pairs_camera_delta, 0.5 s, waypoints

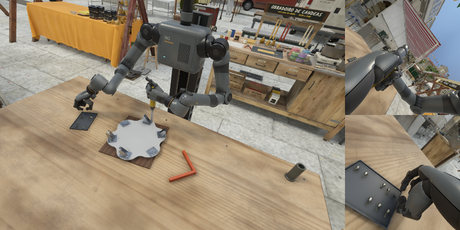R -525 -32 999, -13 77 63, -99 -10 -8, 3, tips 17 32 108, 25 60 109, 6 44 75, -13 40 66. L -118 -175 903, -40 -72 56, 86 -8 50, 0, tips 70 -93 79, 24 -40 73, 6 -39 72, -13 -35 67. Camera 690, 11 -77 -63

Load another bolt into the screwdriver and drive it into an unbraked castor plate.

R: position x=+0 y=+0 z=+0 grip=+1 thumb thumb_x=+0 thumb_y=+0 thumb_z=+0 index index_x=+0 index_y=+0 index_z=+0 middle middle_x=+0 middle_y=+0 middle_z=+0 ring ring_x=+0 ring_y=+0 ring_z=+0 | L: position x=-3 y=+4 z=-3 rotation rx=+0.0 ry=+0.2 rz=-0.2 thumb thumb_x=-3 thumb_y=-1 thumb_z=+0 index index_x=+0 index_y=-1 index_z=-4 middle middle_x=+0 middle_y=-2 middle_z=-6 ring ring_x=+0 ring_y=-2 ring_z=-5
